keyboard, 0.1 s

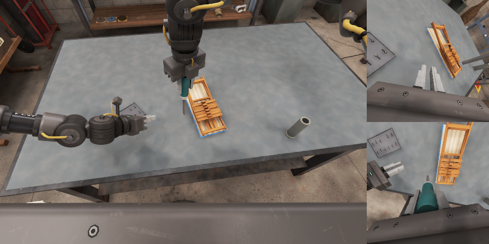R 4 412 389, 0 100 1, 82 -1 57, 35. L -132 584 384, 58 57 59, 81 -43 -39, 12. Base. Head 0 58. Camera 671, 0 85 53, 100 0 0

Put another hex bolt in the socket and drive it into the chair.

R> x35 L> a14 f2 w6 k6 q3 j1
